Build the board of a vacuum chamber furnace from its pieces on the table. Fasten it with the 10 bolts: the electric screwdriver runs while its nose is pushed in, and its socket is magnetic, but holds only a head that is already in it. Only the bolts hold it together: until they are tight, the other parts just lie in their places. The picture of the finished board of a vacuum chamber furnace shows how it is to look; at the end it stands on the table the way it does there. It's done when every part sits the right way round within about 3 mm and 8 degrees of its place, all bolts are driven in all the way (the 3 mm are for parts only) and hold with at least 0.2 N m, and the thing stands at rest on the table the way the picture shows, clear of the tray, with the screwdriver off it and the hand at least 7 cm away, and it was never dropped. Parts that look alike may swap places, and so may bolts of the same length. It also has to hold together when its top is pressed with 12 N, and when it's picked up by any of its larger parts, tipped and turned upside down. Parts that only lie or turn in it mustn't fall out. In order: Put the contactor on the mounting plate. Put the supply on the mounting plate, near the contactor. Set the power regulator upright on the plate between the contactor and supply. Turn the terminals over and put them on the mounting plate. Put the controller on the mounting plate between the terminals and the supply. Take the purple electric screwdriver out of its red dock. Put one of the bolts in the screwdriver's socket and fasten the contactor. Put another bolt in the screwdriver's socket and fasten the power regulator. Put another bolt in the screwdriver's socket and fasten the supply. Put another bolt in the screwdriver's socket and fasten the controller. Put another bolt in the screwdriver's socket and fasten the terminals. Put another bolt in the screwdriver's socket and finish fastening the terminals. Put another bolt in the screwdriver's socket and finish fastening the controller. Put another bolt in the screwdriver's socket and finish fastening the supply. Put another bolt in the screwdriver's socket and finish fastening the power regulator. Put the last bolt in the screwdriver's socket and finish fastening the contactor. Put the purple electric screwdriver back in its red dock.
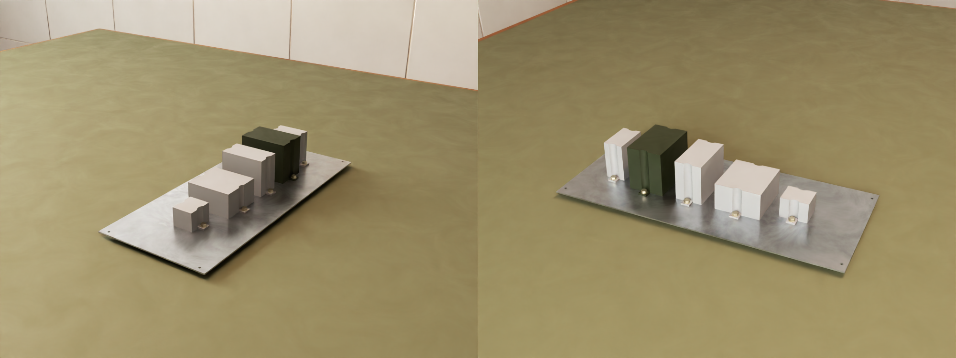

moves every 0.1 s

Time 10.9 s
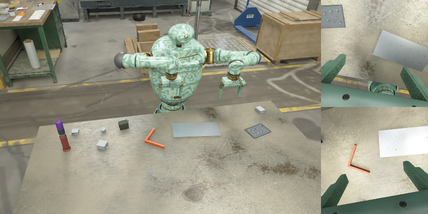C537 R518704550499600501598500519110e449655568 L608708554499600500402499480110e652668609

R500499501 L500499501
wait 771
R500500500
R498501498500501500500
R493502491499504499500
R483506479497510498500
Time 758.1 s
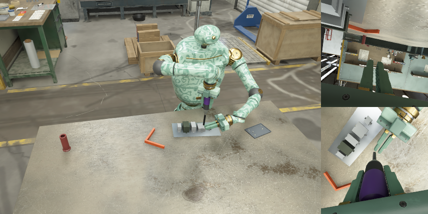C537 R569707531500600501584500446037e504661560 L572747529405523478521497402007e668731598

R512504528500513500500 L531501508488504489500
R515512537500517500500 L536505509482506484500
R519515542500520500500 L539508510478509480500
R521515543501520500500 L540508510478512479500
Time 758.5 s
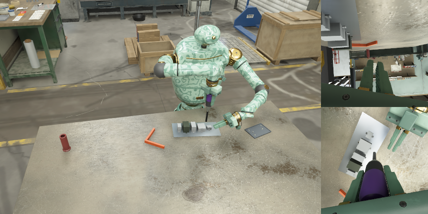C537 R576712546501600500568500427037e505664559 L588750533410539479508468406007e679726602

R520517542501519500500 L539508511478514478500
R517520539500518500500e515521493 L538507511478515478500
R512524530500514500500 L538507511479516479500
R507528519501509500500 L539507511480518479500
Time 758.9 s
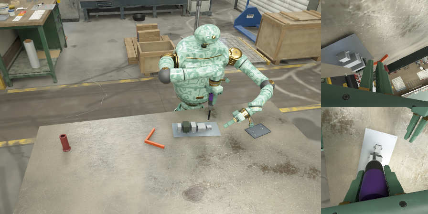C537 R583722560501600500549500413037e511672556 L605753536421559482475442422007e687719606

R503528509 L538508511482519479500
R500524504 L539507511483520479500
R499516502 L541506513484522479500
R500509501 L543506514484523479500
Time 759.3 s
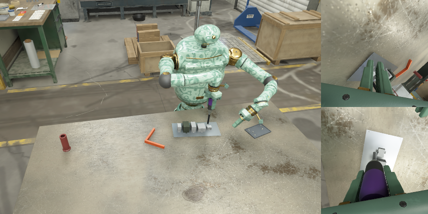C537 R583731562501600501548500412037e512679555 L622756541437576486437439451007e694714610

R500503500 L544507512486524480500
L543507511488525480500
L543506510490527480500
L541505510491527481500
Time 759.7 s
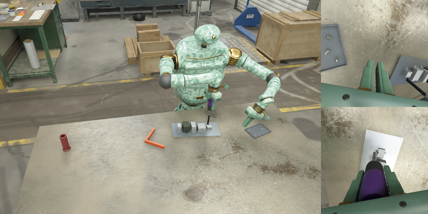C537 R583732561501600501548500412037e512679555 L640759545456589491411455489007e698709614

L542505510492528481500
L543505511494528481500
L544505512496529482500
L543506512497529483500
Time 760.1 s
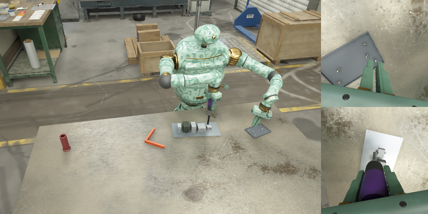C537 R583732561501600501548500412037e512679555 L658761549478597496407480530007e701707617

L542507512498529483500
L538507511500527484500
L529511510501521487500
L519515507501514492500
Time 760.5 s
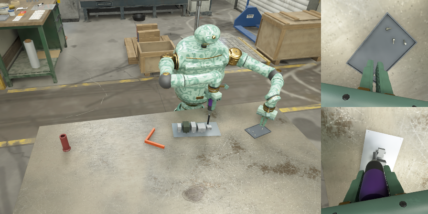C537 R583732561501600501548500412037e512679555 L671764553496600499419497559007e703706621

L509515504501508496500
L504512501
L500508501
hold
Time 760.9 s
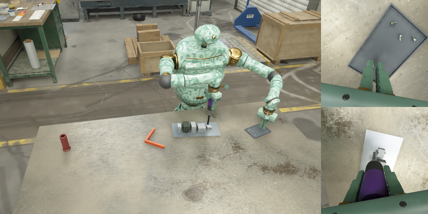C537 R583732561501600501548500412037e512679555 L674770554499600501423499564007e703708621

L499499500
hold
hold
hold
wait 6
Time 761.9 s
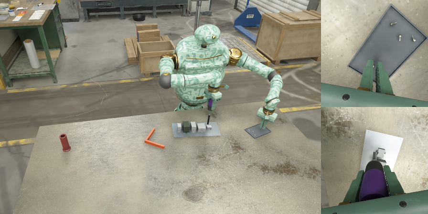C537 R583732561501600501548500412037e512679555 L674770554499600501423499564007e703708621

hold
hold
hold
hold
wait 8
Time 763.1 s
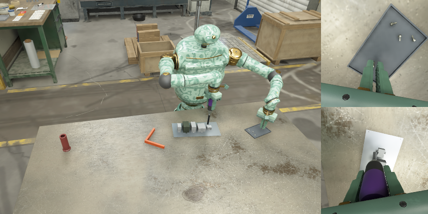C537 R583732561501600501548500412037e512679555 L674770554499600501423499564007e703708621

hold
hold
hold
hold
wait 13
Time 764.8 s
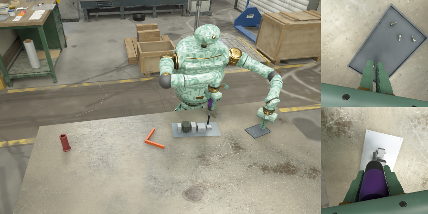C537 R583732561501600501548500412037e512679555 L674770554499600501423499564007e703708621

hold
hold
hold
hold
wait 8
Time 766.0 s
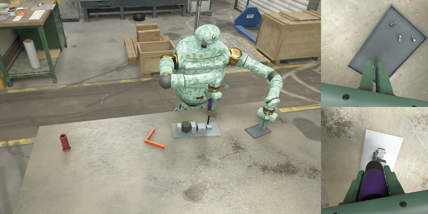C537 R583732561501600501548500412037e512679555 L674770554499600501423499564007e703708621

hold
hold
hold
hold
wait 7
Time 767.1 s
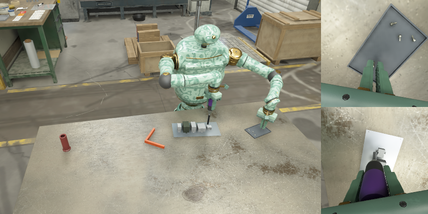C537 R583732561501600501548500412037e512679555 L674770554499600501423499564007e703708621

hold
hold
hold
hold
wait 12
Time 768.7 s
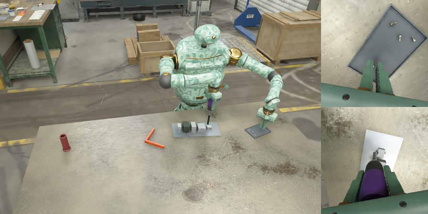C537 R583732561501600501548500412037e512679555 L674770554499600501423499564007e703708621

hold
hold
hold
hold
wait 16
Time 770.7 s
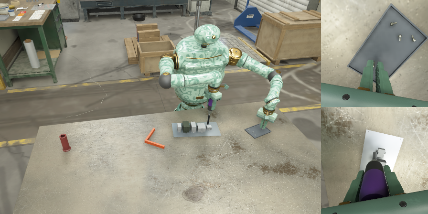C537 R583732561501600501548500412037e512679555 L674770554499600501423499564007e703708621

hold
hold
hold
hold
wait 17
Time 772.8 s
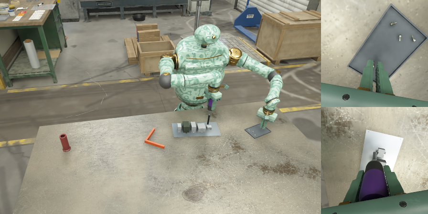C537 R583732561501600501548500412037e512679555 L674770554499600501423499564007e703708621

hold
hold
hold
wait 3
L500500501
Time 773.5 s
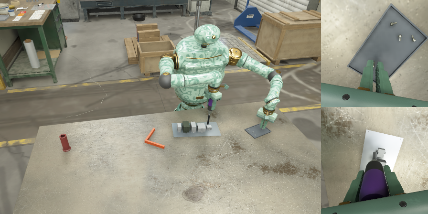C537 R583732561501600501548500412037e512679555 L674770554499600501423499564007e703708621

R501499499 L499502501
R502500498500501499500 L499504500
R502500498 L499505499
R502500497 L499505500
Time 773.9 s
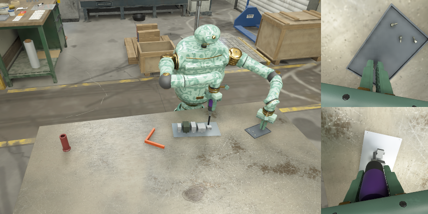C537 R584732560501600501547500412037e512680554 L673772553499600501423499564007e702709621

R501501498 L499505500
R500502499 L499505501
R500502500 L499504501
R500501500 L500503500
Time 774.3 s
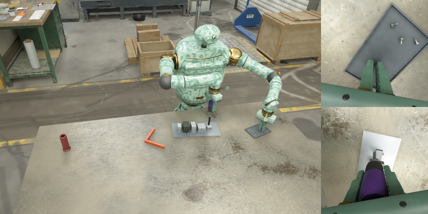C537 R584734560501600501547500412037e512680554 L673774553499600501423499564007e702710621

R499500500
R499501500 L500501500
L500501500
R500500501
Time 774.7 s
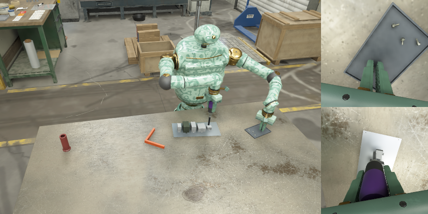C537 R584734560501600501547500412037e512681554 L673774553499600501423499564007e702711621

R500499502 L500500500
R500499503
hold
R500499501
